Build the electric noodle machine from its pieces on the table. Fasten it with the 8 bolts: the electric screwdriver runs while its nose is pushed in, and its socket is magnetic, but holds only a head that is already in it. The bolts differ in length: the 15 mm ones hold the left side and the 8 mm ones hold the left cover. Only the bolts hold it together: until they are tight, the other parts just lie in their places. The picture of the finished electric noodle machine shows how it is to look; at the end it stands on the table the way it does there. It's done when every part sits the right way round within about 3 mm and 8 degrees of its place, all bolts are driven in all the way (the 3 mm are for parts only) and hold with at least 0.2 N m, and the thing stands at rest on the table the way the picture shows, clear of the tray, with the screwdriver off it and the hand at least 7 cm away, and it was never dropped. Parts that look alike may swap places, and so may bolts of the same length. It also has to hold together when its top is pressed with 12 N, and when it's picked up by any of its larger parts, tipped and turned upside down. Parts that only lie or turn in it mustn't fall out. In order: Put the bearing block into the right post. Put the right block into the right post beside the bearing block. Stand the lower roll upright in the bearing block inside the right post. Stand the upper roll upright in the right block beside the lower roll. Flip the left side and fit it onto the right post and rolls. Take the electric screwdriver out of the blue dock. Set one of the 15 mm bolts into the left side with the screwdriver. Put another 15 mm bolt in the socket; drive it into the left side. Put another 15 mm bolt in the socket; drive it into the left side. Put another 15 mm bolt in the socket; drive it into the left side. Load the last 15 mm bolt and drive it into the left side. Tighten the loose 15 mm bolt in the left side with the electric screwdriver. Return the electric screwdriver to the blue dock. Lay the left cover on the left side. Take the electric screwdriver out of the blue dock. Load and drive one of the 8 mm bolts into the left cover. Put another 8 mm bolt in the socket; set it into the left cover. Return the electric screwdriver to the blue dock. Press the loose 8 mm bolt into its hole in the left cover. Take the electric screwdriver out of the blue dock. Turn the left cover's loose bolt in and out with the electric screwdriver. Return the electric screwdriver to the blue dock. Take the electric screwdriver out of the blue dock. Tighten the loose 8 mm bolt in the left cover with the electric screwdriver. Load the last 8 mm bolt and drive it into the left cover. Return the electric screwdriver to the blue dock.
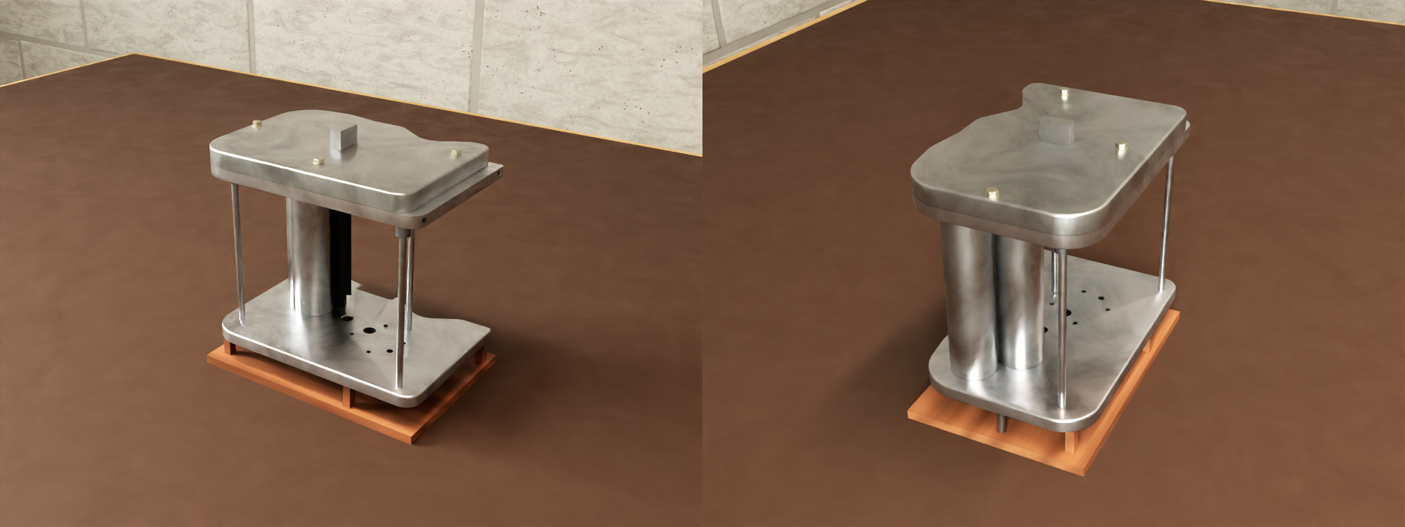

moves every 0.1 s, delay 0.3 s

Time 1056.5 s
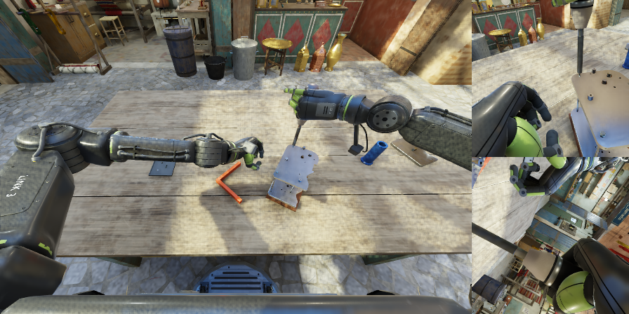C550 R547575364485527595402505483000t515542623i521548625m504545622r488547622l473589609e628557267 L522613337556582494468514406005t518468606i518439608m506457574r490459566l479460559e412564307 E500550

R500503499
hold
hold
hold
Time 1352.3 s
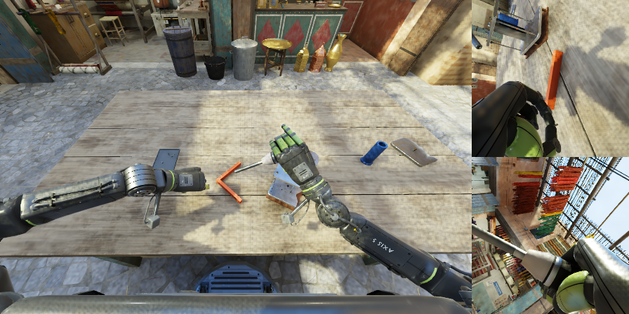C550 R529589336476515596445416499000t515543622i521549625m504545621r488547622l473589609e616606244 L466635327494589545401498490000t518461606i520449608m507455563r490457556l478459551e379580270 E500550

L499497496505507503500
L500497497505507503500
L500497497505507503500
L499497497505507503500
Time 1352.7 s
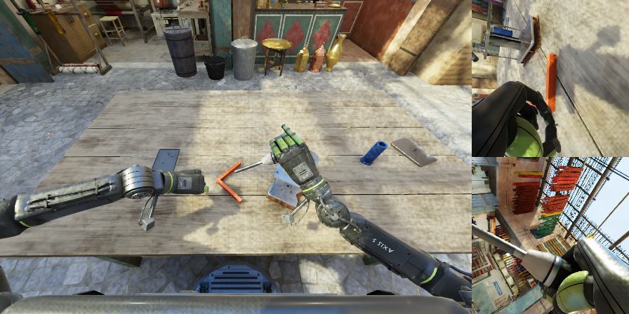C550 R529589336476515596445416499000t515543622i521549625m504545621r488547622l473589609e616606244 L466634326495585552400494500000t518461606i520449608m507455563r490457556l478459551e378578269 E500550

L499497497505507503500
L499498497505507503500
L499498496505507503500
L498497496505507503500
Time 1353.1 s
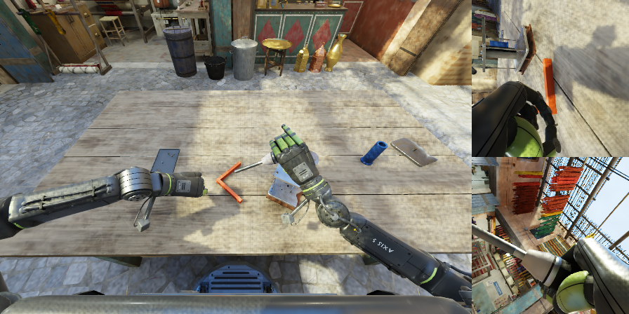C550 R529589336476515596445416499000t515543622i521549625m504545621r488547622l473589609e615606244 L466633325497581559401489510000t518461606i520449608m507455563r490457556l478459551e377577269 E500550

L498497497505507503500i500505497
L499497497505507503500
L499497497505507504500
L499497497505507504500
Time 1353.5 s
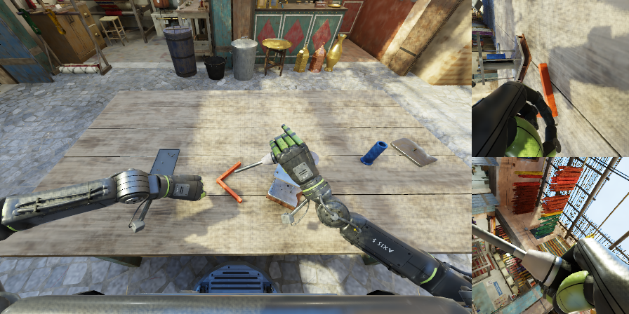C550 R529589336476515596445416499000t515543622i521549625m504545621r488547622l473589609e616606244 L465632324500576565403484519000t518461606i520449608m507455563r490457556l478459551e376575267 E500550

L499497497504507503500
L499497498504507503500
L499497498505507503500
L499497497505507503500
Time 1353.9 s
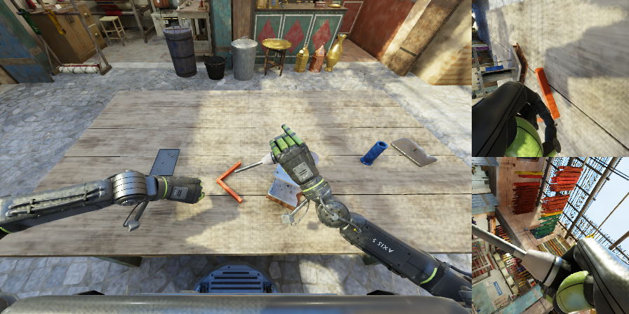C550 R529589336476515596445416499000t515543622i521549625m504545621r488547622l473589609e616606244 L465631323503571570407477527000t518461606i519449608m507455563r490457556l478459551e375574267 E500550

L499497497505507503500
L499498497505507503500t501496499
L499498497505507503500
L499497497505507503500
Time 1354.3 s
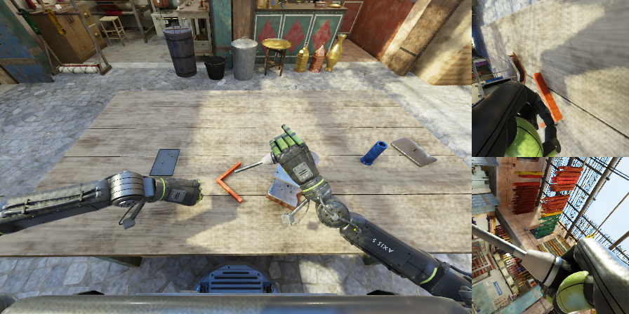C550 R529589336476515596445416499000t515543622i521549625m504545621r488547622l473589609e616606244 L465630323508566574411470535000t518461606i519449608m507455563r490457556l478459551e375572266 E500550

L499497497505507503500
L499497498505507503500
L499497498505507503500
L499497498505507503500
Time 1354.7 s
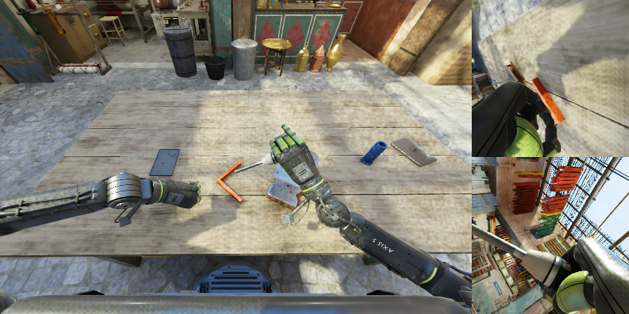C550 R529589336476515596445416499000t515543622i521549625m504545621r488547622l473589609e616606244 L464629322513561578417464542000t518461606i519448608m507455563r490457556l478459551e374571265 E500550

L499498497505507503500
L499498497505507503500t500496498
L499497498505507503500
L499496498505507503500
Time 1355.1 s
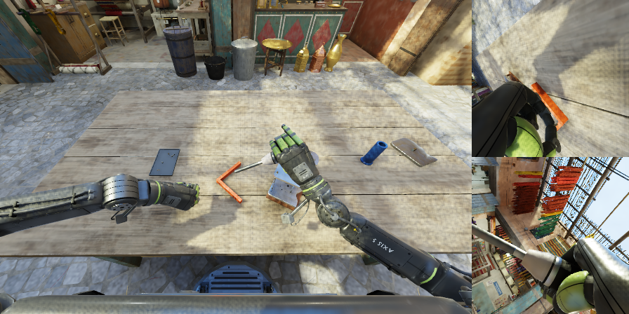C550 R529589336476515596445416499000t515543622i521549625m504545621r488547622l473589609e616606244 L464628321518556581423457547000t518461606i519448608m507455563r490457556l478459551e373570263 E500550

L498497498505507503500
L498497498505507503500
L499498498505507503500
L499498498505507504500
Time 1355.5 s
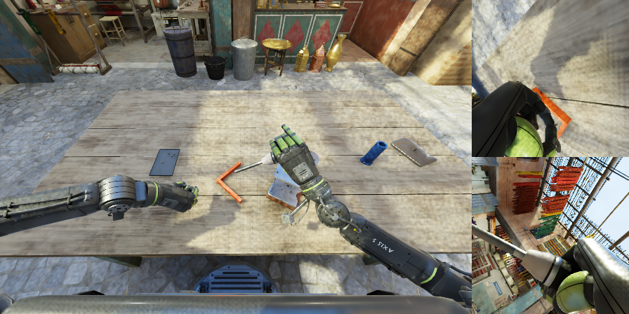C550 R529589336476515596445416499000t515543622i521549625m504545621r488547622l473589609e616606244 L464627320525551583430450551000t518461606i519448608m507455563r490457556l478459551e372568262 E500550

L499497498505507504500
L499497497505507503500
L499497497505507503500
L499497498505507503500
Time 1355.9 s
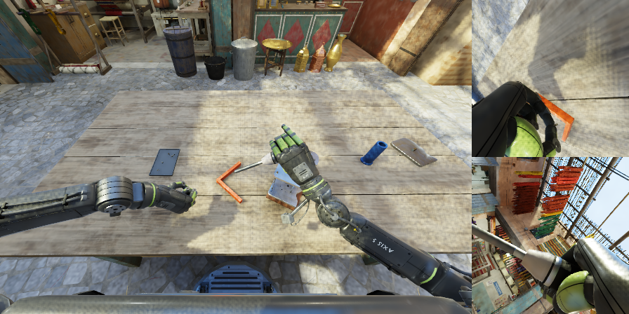C550 R529589336476515596445416499000t515543622i521549625m504545621r488547622l473589609e616606245 L464626320531546583439443554000t518461606i519448608m507455563r490457556l478459551e372567261 E500550

L499498499505507503500
L499498499504507503500i501505496
L499498499504506503500
L499497499503504502500
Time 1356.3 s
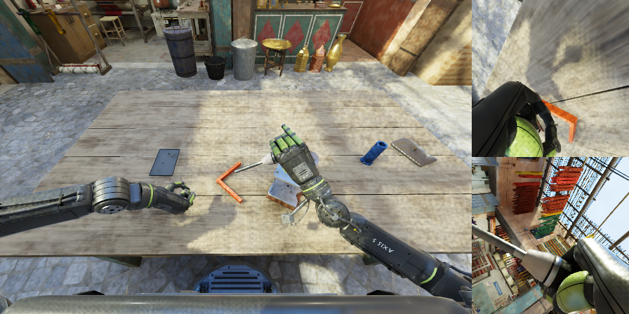C550 R529589336476515596445416499000t515543622i521549625m504545621r488547622l473589609e616606245 L463625319538541583447436556000t518461606i519448608m507455563r490457556l478459551e371566260 E500550

L500498499502502501500
hold
Rt507522490
hold
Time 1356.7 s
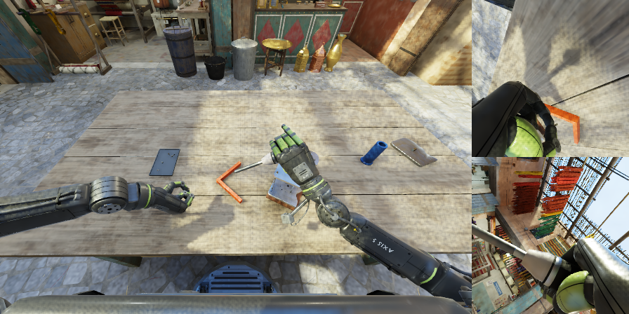C550 R529589336476515596445416499000t515543622i521549625m504545621r488547622l473589609e616606244 L463624319543538582455431556000t518461606i519448608m507455563r490457556l478459551e371565259 E500550

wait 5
L500499499501501500500t500497499
L499499498501502500500
hold
hold
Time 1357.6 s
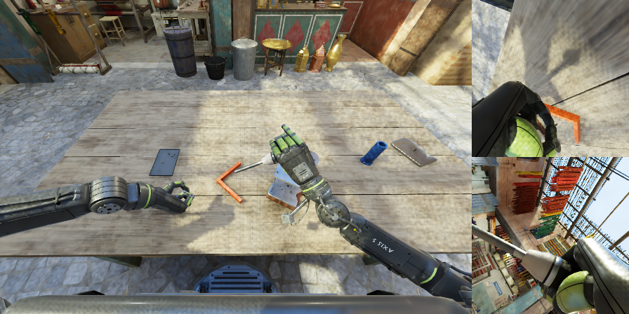C550 R529589336476515596445416499000t515543622i521549625m504545621r488547622l473589609e616606245 L463624318544537582455430556000t518461606i519448608m507455563r490457556l478459551e371565259 E500550

hold
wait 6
R497500500
R492502500
R483507499
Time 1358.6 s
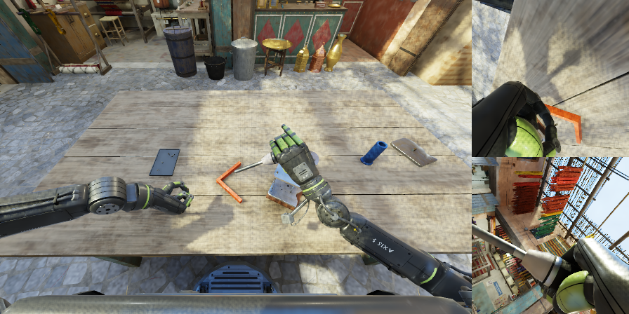C550 R529589336476515596445416499000t515543622i521549625m504545621r488547622l473589609e616606245 L463624318545537581456430556000t518461606i519448608m507455563r490457556l478459551e371565258 E500550

R474511499500501501500
R465513499 L500500499
R460515498
R461516498500500500500
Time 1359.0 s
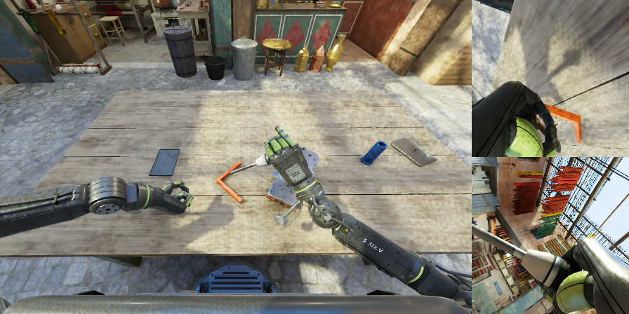C550 R523592336476514596445416499000t515543622i521549625m504545621r488547622l473589609e612610245 L463624318545537581456430556000t518461606i519448608m507455563r490457556l478459551e370565258 E500550

R465516499500500501500
R474515499
R483514499
R490511498 Lt499497499
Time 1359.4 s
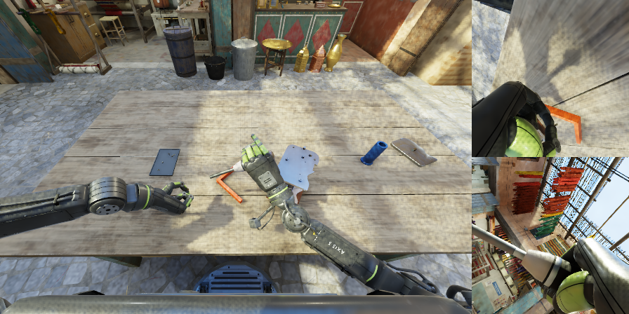C550 R506595336477513597446416499000t515543622i521549625m504545621r488547622l473589609e596618248 L462620319545537581456430556000t518461606i519448608m507455563r490457556l478459551e369561259 E500550

R494508498
R497505499
R498504500
Lt500497499
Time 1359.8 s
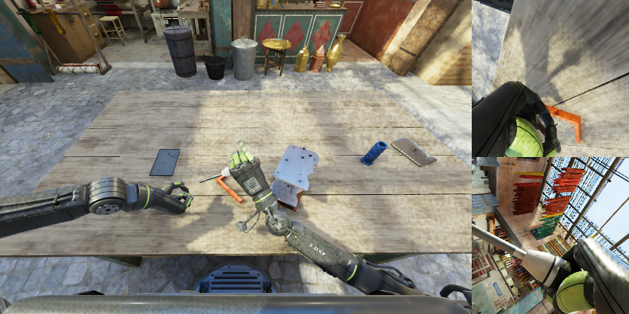C550 R499601336477513596447415499000t515543622i521549625m504545621r488547622l473589609e588622249 L462620319545537581456430556000t518461606i519448608m507455563r490457556l478459551e369561259 E500550

hold
hold
Li501506496
hold
hold
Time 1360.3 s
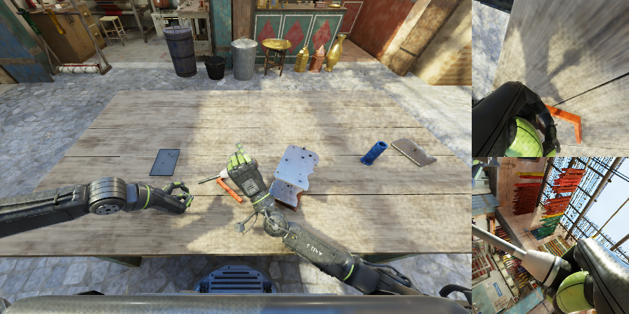C550 R498602336477513596447415499000t515543622i521549625m504545621r488547622l473589609e588622250 L462620319545537581456430556000t518461606i519448608m507455563r490457556l478459551e369561259 E500550

hold
hold
hold
hold
hold
hold
R501499499
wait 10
L501499500
L502500502501501501500
L503501504
L504502507
L505504509e504501512
L506504511501501501500
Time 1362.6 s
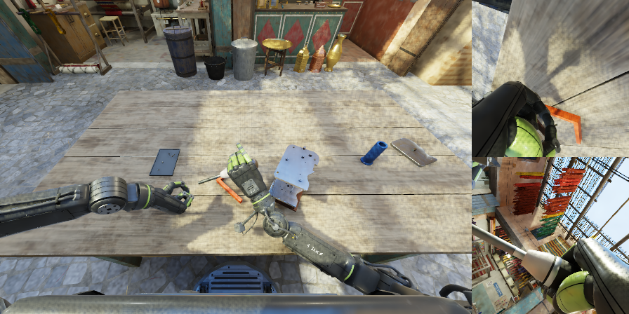C550 R498602336477513596447415499000t515543622i521549625m504545621r488547622l473589609e588622250 L462621319546536581457429556000t518461606i519448608m507455563r490457556l478459551e369561260 E500550

L506504512
L506503509
L505501506
L504500503
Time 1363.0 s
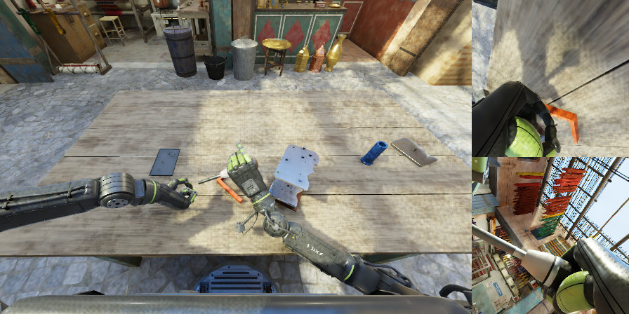C550 R498602336477513596447415499000t515543622i521549625m504545621r488547622l473589609e588622250 L464622324546536581458428556000t518461606i519448608m507455563r490457556l478459551e371562265 E500550

L503500501
hold
L502499499
hold
